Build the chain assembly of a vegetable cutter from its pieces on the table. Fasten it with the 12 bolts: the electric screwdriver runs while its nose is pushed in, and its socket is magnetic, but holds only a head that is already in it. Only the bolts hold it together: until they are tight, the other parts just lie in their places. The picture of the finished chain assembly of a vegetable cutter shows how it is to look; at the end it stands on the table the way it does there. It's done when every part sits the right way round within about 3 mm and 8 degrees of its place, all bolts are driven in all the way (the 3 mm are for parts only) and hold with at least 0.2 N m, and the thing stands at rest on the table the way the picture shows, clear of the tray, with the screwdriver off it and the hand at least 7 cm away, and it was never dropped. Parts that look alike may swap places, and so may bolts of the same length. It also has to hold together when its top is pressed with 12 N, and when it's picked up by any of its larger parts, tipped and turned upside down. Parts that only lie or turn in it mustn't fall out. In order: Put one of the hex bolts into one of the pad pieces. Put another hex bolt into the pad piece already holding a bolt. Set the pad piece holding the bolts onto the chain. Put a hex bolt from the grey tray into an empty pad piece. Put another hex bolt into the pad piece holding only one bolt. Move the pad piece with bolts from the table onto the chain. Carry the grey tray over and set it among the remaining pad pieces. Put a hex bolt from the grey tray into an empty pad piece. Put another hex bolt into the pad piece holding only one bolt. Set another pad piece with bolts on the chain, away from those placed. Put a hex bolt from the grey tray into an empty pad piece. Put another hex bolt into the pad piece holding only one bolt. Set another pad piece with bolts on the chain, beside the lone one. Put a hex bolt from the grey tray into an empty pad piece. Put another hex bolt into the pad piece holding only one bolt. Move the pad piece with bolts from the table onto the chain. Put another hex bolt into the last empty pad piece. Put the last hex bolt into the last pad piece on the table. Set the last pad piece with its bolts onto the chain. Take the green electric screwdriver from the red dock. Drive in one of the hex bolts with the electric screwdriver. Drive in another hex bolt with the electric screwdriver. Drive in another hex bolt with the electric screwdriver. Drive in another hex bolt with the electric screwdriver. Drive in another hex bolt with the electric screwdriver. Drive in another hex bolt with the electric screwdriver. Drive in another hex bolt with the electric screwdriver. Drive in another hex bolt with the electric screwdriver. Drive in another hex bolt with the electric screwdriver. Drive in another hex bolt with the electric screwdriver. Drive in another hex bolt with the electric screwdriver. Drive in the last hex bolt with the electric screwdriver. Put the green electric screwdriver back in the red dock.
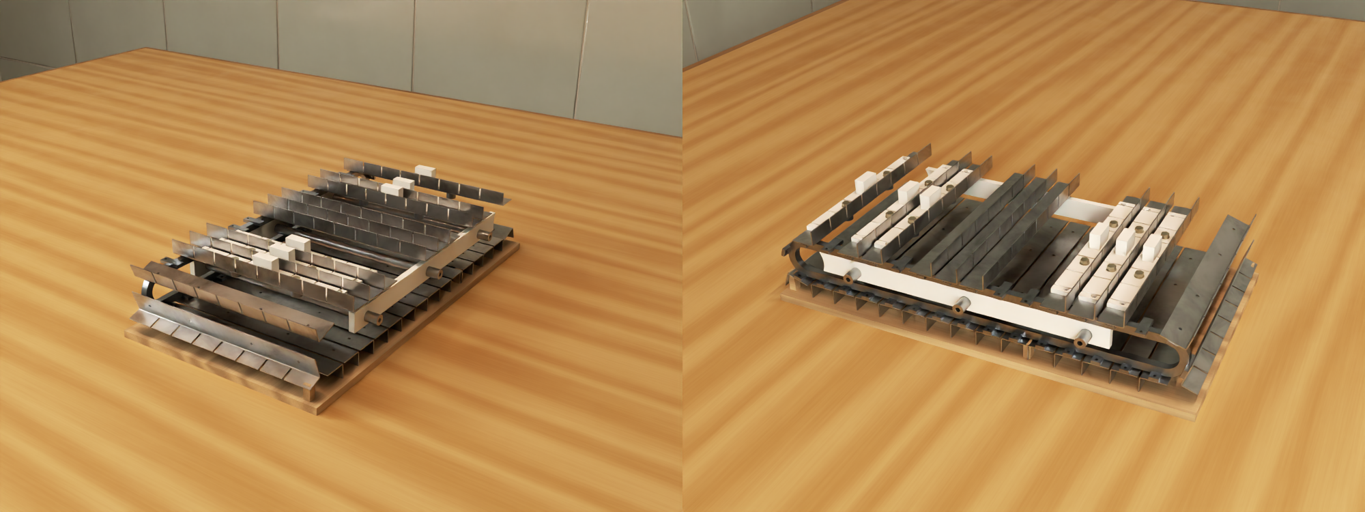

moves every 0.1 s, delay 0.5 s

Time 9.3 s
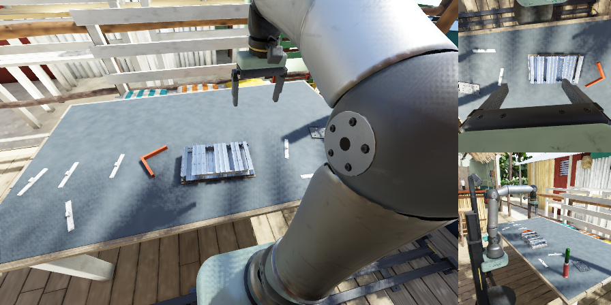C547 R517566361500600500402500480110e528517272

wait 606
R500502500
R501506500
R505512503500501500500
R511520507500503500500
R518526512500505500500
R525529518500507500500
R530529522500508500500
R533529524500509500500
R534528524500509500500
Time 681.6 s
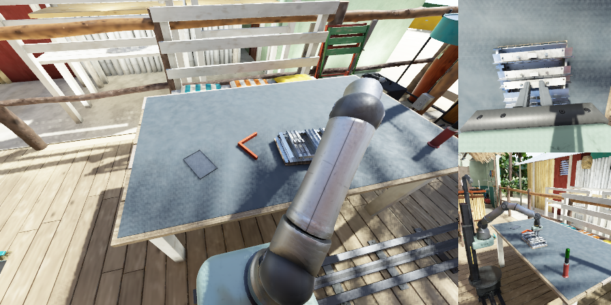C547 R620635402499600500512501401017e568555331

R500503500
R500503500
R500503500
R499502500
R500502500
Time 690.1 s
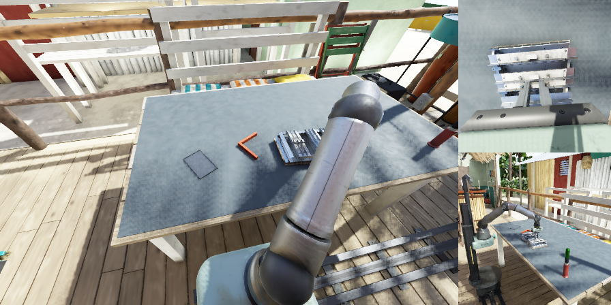C547 R620639402500600501512501401017e568556331

hold
hold
hold
hold
hold
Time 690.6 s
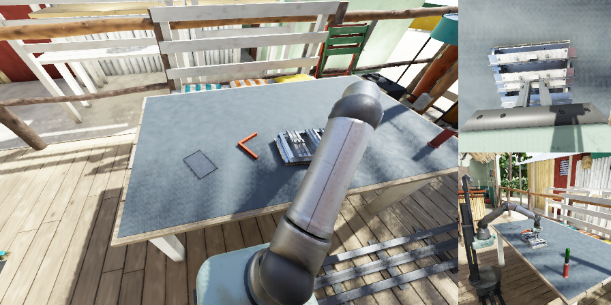C547 R620639402500600500512501401017e568556331

hold
hold
hold
hold
hold
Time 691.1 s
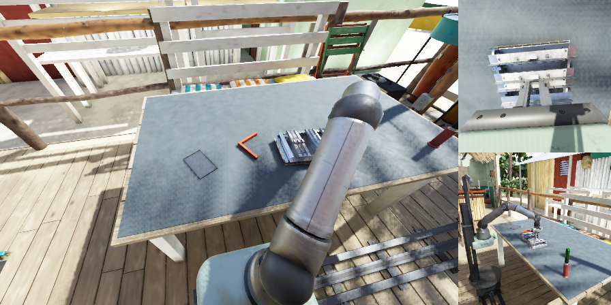C547 R620639402500600500512501401017e568556331

hold
hold
hold
hold
hold
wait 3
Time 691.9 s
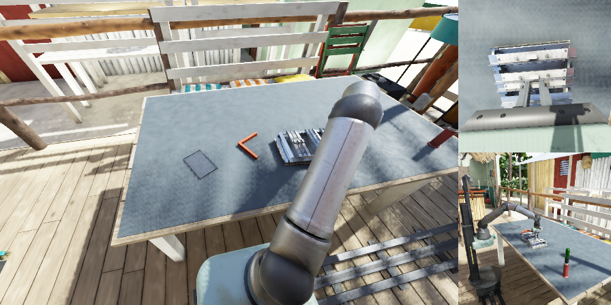C547 R620639402500600500512501401017e568556331

hold
hold
R500502501500501500515
R500502501500501500507
R500502500
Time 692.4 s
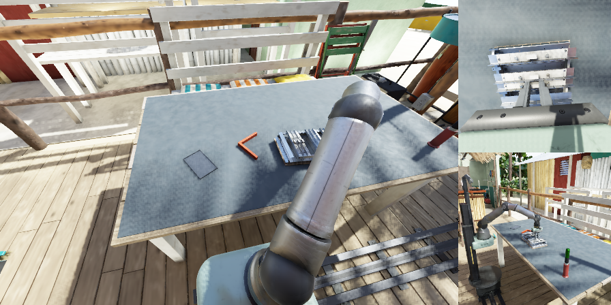C547 R620639402500600500512501401017e568556331

hold
R500500500
R500496500
R500490500
R499485500
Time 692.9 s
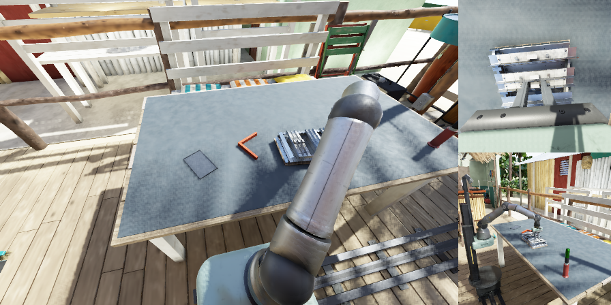C547 R620639402500600500511500401024e568556332

R499480499500500500528
R500472499
R501464499
R501459496500501500500
R503455493500502500500
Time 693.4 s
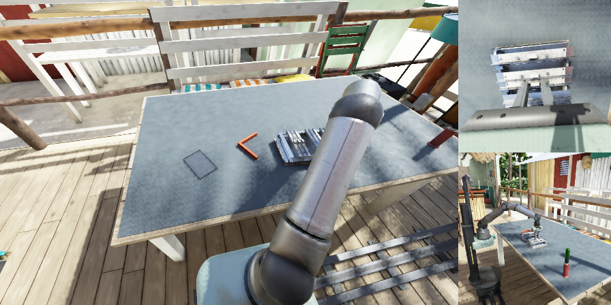C547 R620635402500600501511501401024e568555331

R505452490500502500500
R507454487499503500500
R509455483500505500500
R512460479500506501500
R514466473500507501500
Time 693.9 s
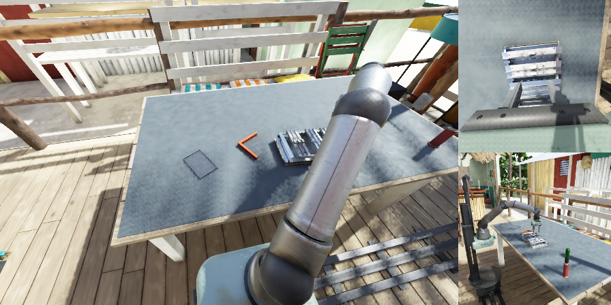C547 R620615400500600501510501400052e567550327

R514477472500507500500
R511486474500507500500
R509493481500505500500
R506498487500503500500
R503501493500502500500
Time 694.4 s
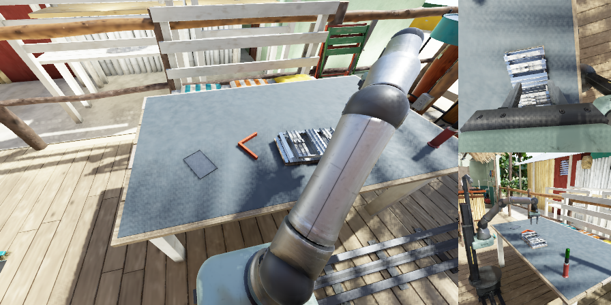C547 R625593391499600501502501400052e568546322

hold
hold
R500500500
hold
hold
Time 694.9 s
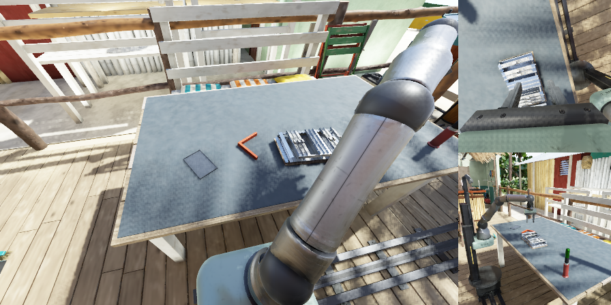C547 R630588380499600501492501400052e568540315

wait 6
B500496500
B500490500
B500481500
B500473500
B500465500
B500459500
B501453500
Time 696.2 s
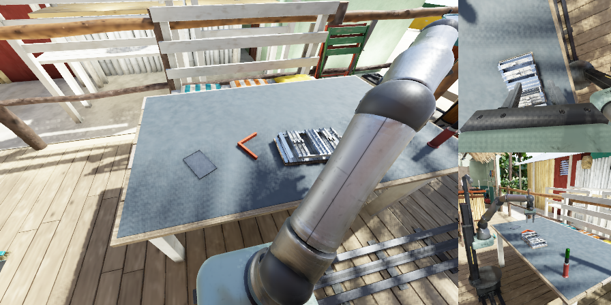C547 R630588380500600501492501400052e568540314

B501447500
B500442500
B500438500
B500435501
B501432501
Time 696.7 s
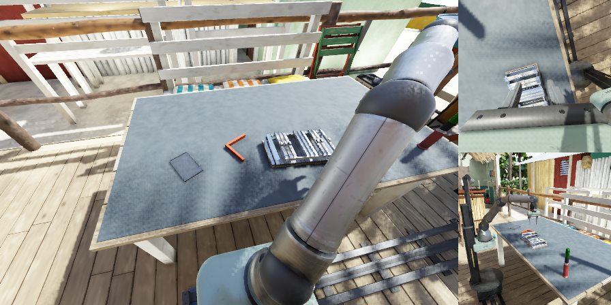C547 R630588380500600501492501400052e568540315

B501431500
B500430500
B500431500
B500433500
B501435500
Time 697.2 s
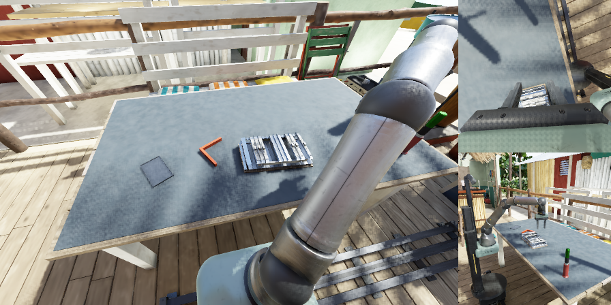C547 R630588380500600501492501400052e568540315

B501438500
B500442500
B500447500
B500453501
B500459501
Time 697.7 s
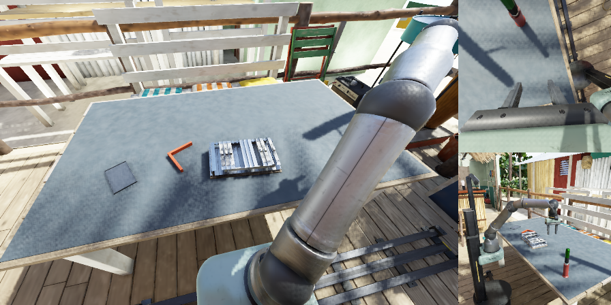C547 R630588380499600501492501400052e565540314

B500466500
B500473500
B500481500
B500489500
hold
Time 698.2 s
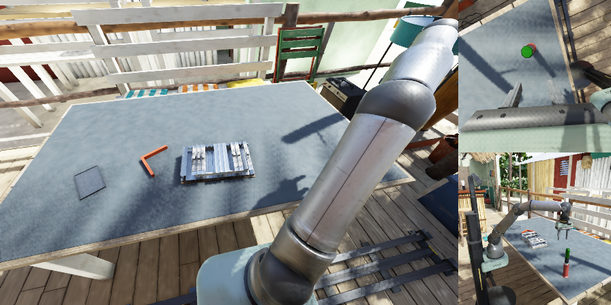C547 R630588380499600501492501400052e566541314

hold
hold
hold
hold
hold
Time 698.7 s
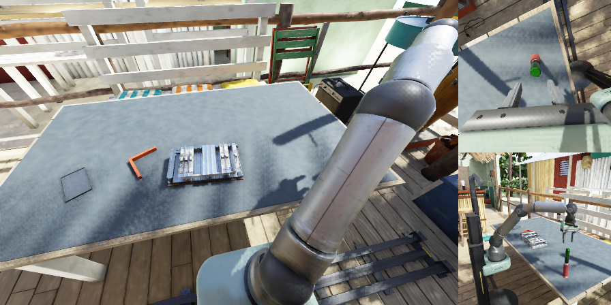C547 R630588380499600501492501400052e568541314

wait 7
R501501500
R503504499
R506508498
R507510498
R506509499
R503505499
hold
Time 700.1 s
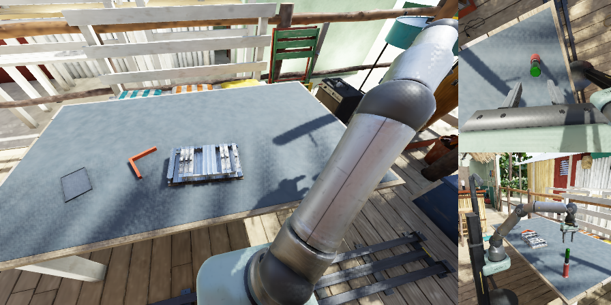C547 R630588380499600501492501400052e568541315

hold
hold
hold
hold
hold
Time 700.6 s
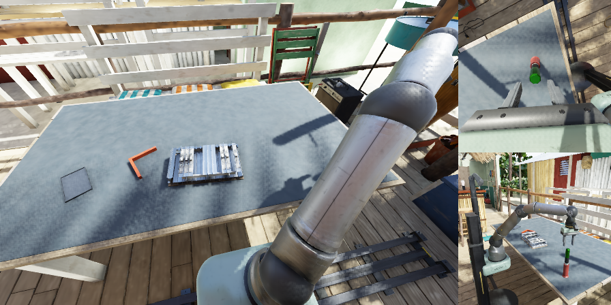C547 R633592379499600501492501400052e570541315

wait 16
R501501500
R501504500500501500500
R500509500500502500500
R500517500500502500500
R501523500
R501527500500501500500
R500528499
R500527499
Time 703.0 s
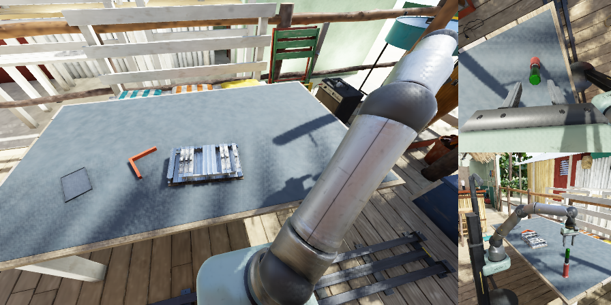C547 R633594379499600501491501400052e570541315

R501524499
R500518500
R500511500
hold
R500501500
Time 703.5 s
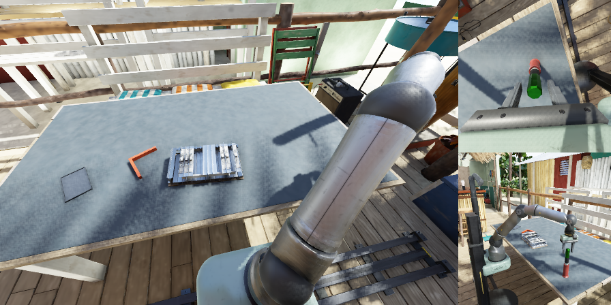C547 R634609379499600501488501401052e570542315

R500500500500500500460
R500500500500500500460
R500500500500500500460
hold
hold
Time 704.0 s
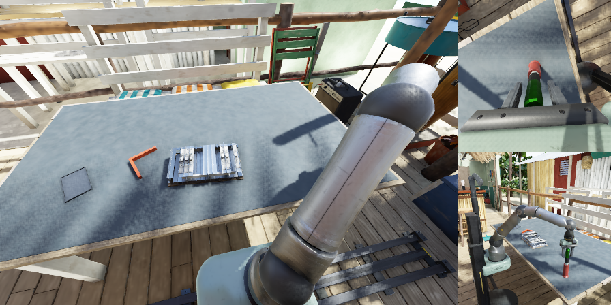C547 R634614379499600501488501401052e570542315

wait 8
R500497500
R499491500
R499483500
R499475500
R500467499
R500457499
R501453500
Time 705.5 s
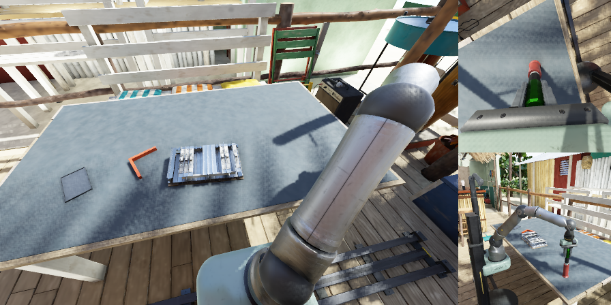C547 R633613379499600501488501401027e570542315

R501457501
R500465500
R498475500
R491483500
R480490500
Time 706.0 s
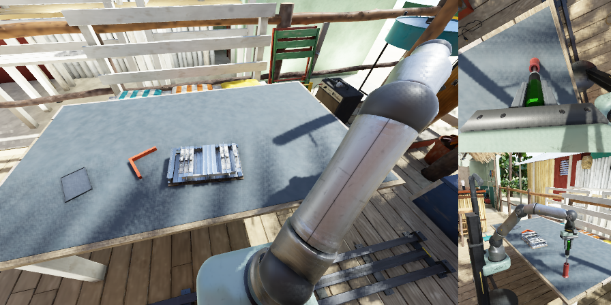C547 R633593379500600501489501401027e570541314

R468493499
R460494498
R453495496
R449496495
R448497494
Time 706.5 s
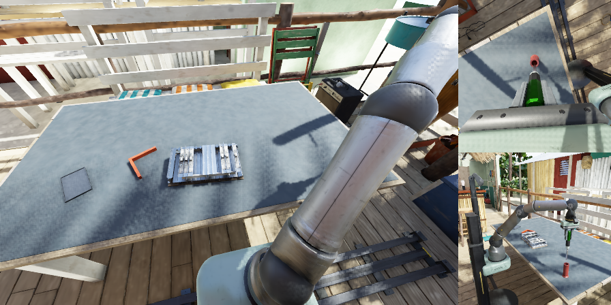C547 R631581379499600501489501401027e570542315

R449498495
R449499496
R450500496
R450499495
R450499496
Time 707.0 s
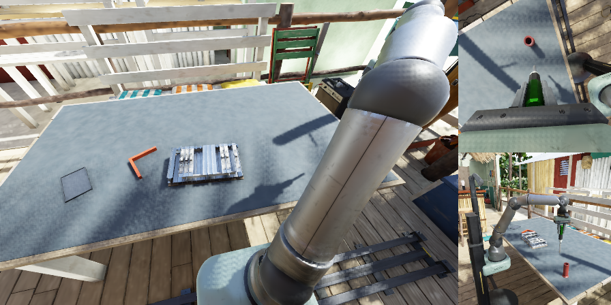C547 R606579377500600501489501401027e555529305

R449500496
R449501496
R448501496
R449502497
R450502496
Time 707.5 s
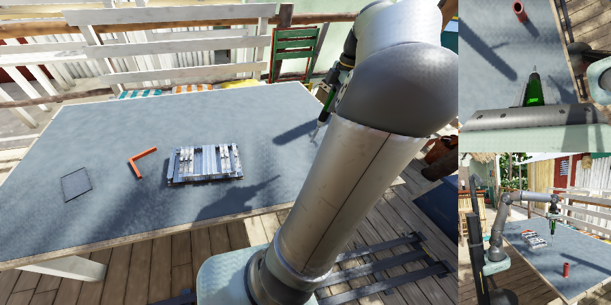C547 R575579374500600501488501401027e539521290

R450502496
R450502496
R450503497
R450504497
R451506496
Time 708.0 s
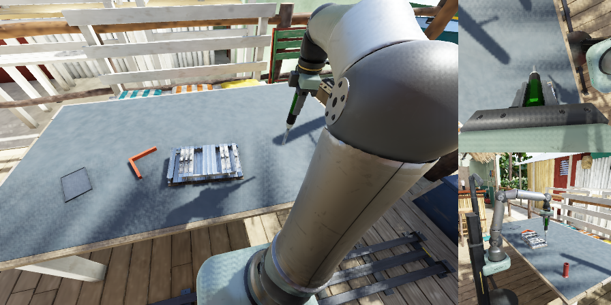C547 R550580372499600501488501401027e533519283

R452507496
R452508496
R452511496
R453515497
R460518499
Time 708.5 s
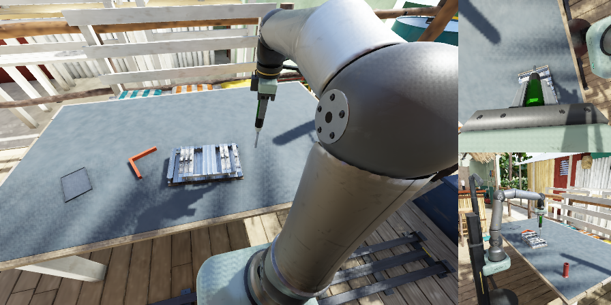C547 R519583369499600501488501401027e529518279

R471521499
R483519498
R493515498
R499509499
hold
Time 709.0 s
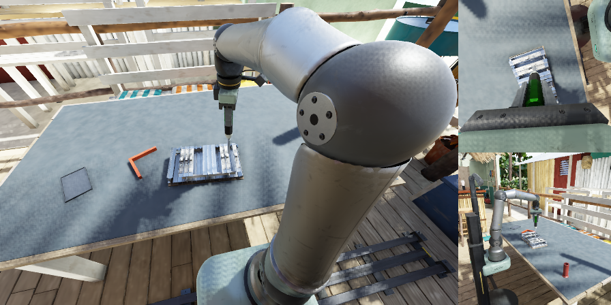C547 R494591367500600500488500401027e525519284

hold
hold
hold
hold
hold
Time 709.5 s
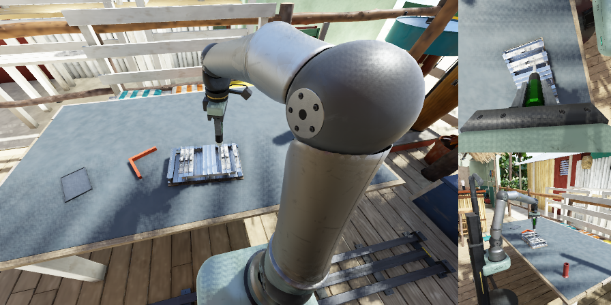C547 R489598367499600501488500401027e524519286

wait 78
R502500500
R507502499
R510503499
R506502500
hold
R499502500
R499502500
R500502500
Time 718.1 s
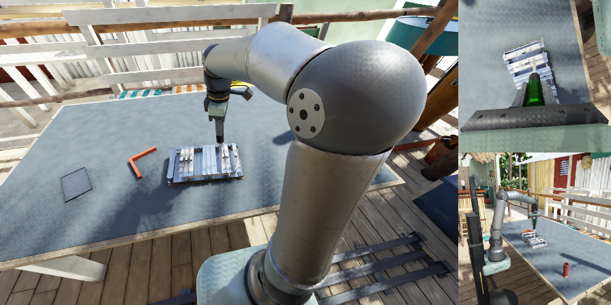C547 R491598367499600500488500401027e525519285

R500502499
R500504499
R500506500
R500506500
R499506500
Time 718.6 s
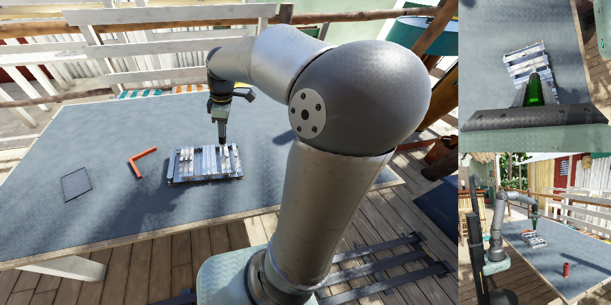C547 R492600367499600501488500401027e525519285

R499505501500500500500
hold
hold
hold
hold
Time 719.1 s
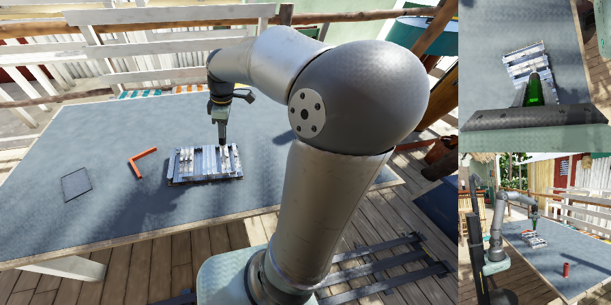C547 R492601367499600500488500401027e525519286

R500504500
hold
hold
hold
R500504500
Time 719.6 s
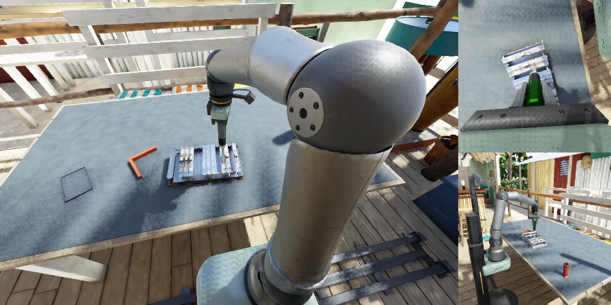C547 R492601367499600500488500401027e525519286

hold
hold
R500504500
hold
hold
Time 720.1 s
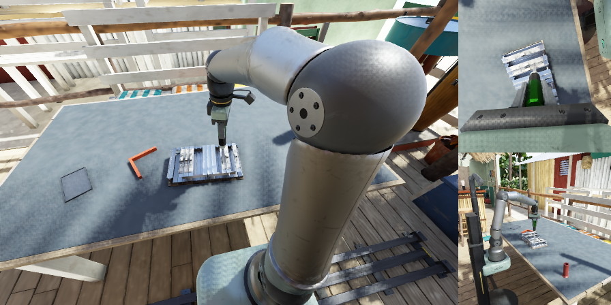C547 R492601367499600500488500401027e525519286

hold
hold
R500504501
hold
R500504500
